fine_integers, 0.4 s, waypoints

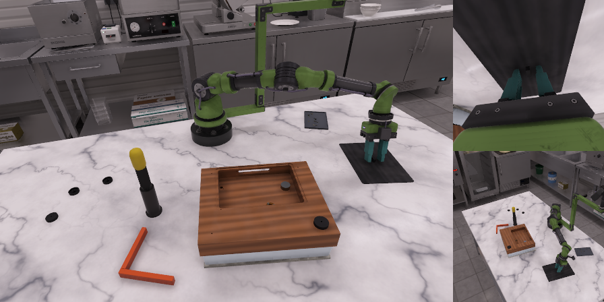R 342 501 19, 25 -6 -97, 23 97 0, 32. Camera 941 -127 592, -80 16 -58, 23 97 -5
34153,50094,1898,3371,28623,-445,3198

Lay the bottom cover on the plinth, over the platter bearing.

34137,50114,1896,3363,28627,-442,0
